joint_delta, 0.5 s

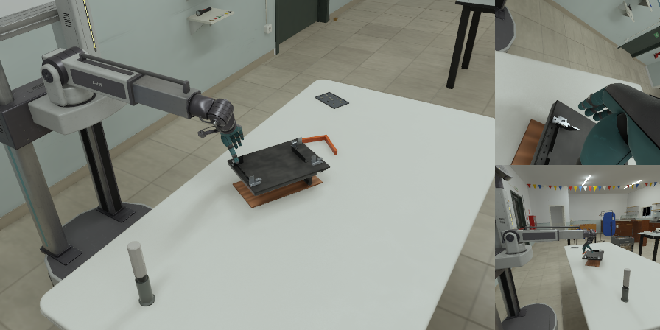R joints -5 87 208 30 -95 -133, 709 141 167, 30 7 -95, -66 73 -15, 93, tips 15 -10 122, 21 103 119, 4 105 123, -12 106 119, -28 102 98. Torso joints 675. Base. Camera 1595 -986 1103, -49 66 -57, 82 57 -4

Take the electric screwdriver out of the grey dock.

R549530447427630578500t501500500i500500500m500500500r500500500l500500501 B500500500
